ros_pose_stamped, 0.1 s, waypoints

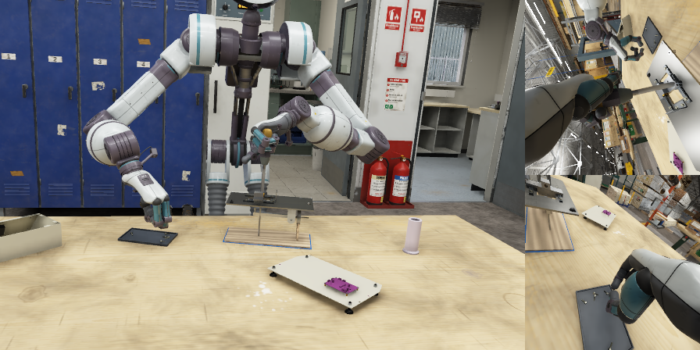R 669 -336 46, -6 11 -99, 85 52 0, 0, tips 24 46 133, 27 71 135, 9 55 93. L 674 -16 269, 91 2 -41, -6 99 -8, 0, tips 85 -118 98, 31 -40 85, 7 -42 73. Base. Camera 1966 -312 532, -95 20 -24, 19 98 6
right_pose: {position: {x: 0.6687, y: -0.3363, z: 0.0462}, orientation: {x: -0.489, y: -0.870, z: -0.032, w: 0.055}}
right_gripper: {position: 0.0000}
right_thumb: {thumb_x: 0.0242, thumb_y: 0.0456, thumb_z: 0.1330}
right_index: {index_x: 0.0270, index_y: 0.0710, index_z: 0.1352}
right_middle: {middle_x: 0.0088, middle_y: 0.0546, middle_z: 0.0926}
left_pose: {position: {x: 0.6735, y: -0.0162, z: 0.2688}, orientation: {x: -0.048, y: 0.839, z: -0.016, w: 0.542}}
left_gripper: {position: 0.0000}
left_thumb: {thumb_x: 0.0846, thumb_y: -0.1179, thumb_z: 0.0976}
left_index: {index_x: 0.0313, index_y: -0.0402, index_z: 0.0849}
left_middle: {middle_x: 0.0072, middle_y: -0.0415, middle_z: 0.0731}
base: {forward: 0.0000, left: 0.0000, turn_left: 0.000}

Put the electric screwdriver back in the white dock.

right_pose: {position: {x: 0.6682, y: -0.3360, z: 0.0464}, orientation: {x: -0.491, y: -0.869, z: -0.032, w: 0.059}}
right_thumb: {thumb_x: 0.0238, thumb_y: 0.0456, thumb_z: 0.1332}
right_index: {index_x: 0.0269, index_y: 0.0703, index_z: 0.1350}
right_middle: {middle_x: 0.0088, middle_y: 0.0546, middle_z: 0.0920}
left_pose: {position: {x: 0.6734, y: -0.0167, z: 0.2684}, orientation: {x: -0.051, y: 0.839, z: -0.020, w: 0.542}}
left_thumb: {thumb_x: 0.0833, thumb_y: -0.1181, thumb_z: 0.0985}
left_index: {index_x: 0.0309, index_y: -0.0420, index_z: 0.0800}
left_middle: {middle_x: 0.0075, middle_y: -0.0470, middle_z: 0.0698}
base: {forward: 0.0006, left: -0.0001, turn_left: 0.000}
